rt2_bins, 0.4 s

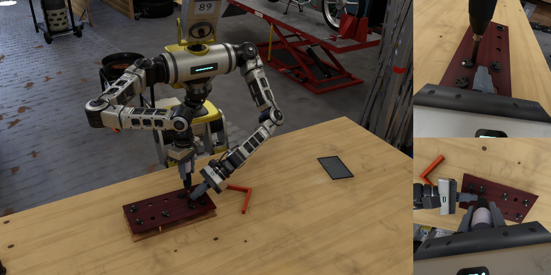R 445 -216 956, 4 5 -100, 47 -88 -3, 34. L 419 -184 818, 4 -85 -53, -100 -4 -1, 0. Base. Camera 1428 -606 1794, -76 36 -55, 42 91 0

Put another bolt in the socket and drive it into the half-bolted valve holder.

0 128 129 130 127 127 214 255 128 128 128 128 128 128 254 128 128 128
